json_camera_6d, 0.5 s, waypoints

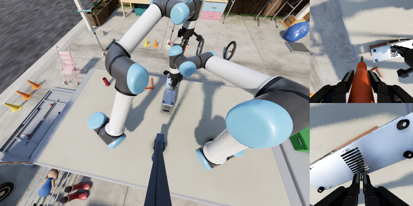R 155 -131 809, 14 58 80, 64 -67 38, 6. L 202 -383 740, 1 49 87, -45 79 -43, 42. Camera 846, 0 -49 -87
{"right": {"position": [0.155, -0.131, 0.809], "rotation": [-0.752, -0.465, 0.467, 0.645, -0.666, 0.375], "gripper": 0.006}, "left": {"position": [0.202, -0.383, 0.740], "rotation": [0.895, 0.384, -0.225, -0.445, 0.785, -0.431], "gripper": 0.042}}

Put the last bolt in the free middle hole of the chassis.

{"right": {"position": [0.155, -0.130, 0.816], "rotation": [-0.752, -0.468, 0.464, 0.645, -0.666, 0.375], "gripper": 0.000}, "left": {"position": [0.202, -0.384, 0.739], "rotation": [0.895, 0.384, -0.225, -0.445, 0.785, -0.431], "gripper": 0.033}}
